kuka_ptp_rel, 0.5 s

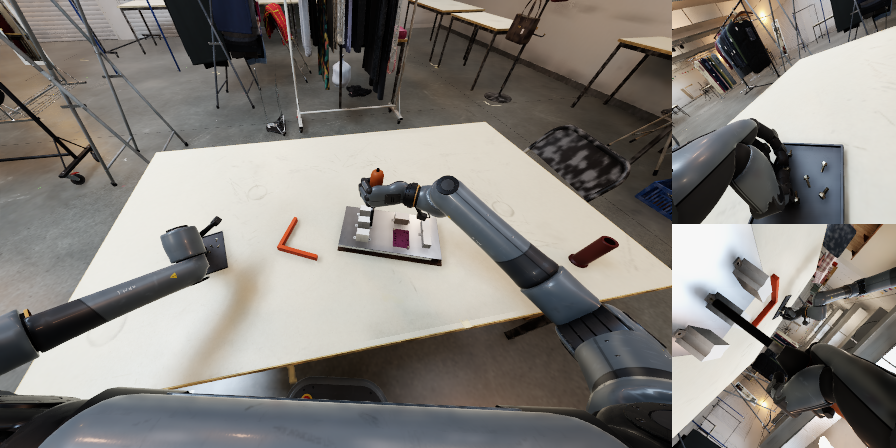R joints 27 46 -29 101 116 -35 -151, 645 -59 169, 86 50 -10, -51 86 -7, 0, tips 38 57 106, 24 37 70, 6 36 69, -12 32 65. L joints 5 75 -41 112 14 -71 123, 502 450 2, 19 0 -98, -41 -91 -8, 0, tips 18 -36 107, 25 -57 109, 6 -44 75, -13 -40 67. Torso joints 612. Base. Camera 126 2 602, 64 2 -77, 4 -100 0

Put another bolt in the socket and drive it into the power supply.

R: PTP_REL {A1 -0.17, A2 0.01, A3 0.15, A4 -0.02, A5 0.11, A6 -0.14, A7 -0.18}
L: SET_thumb({thumb_x 0.4, thumb_y -4.3, thumb_z -0.4})
L: SET_index({index_x -0.4, index_y 4.6, index_z 0.1})
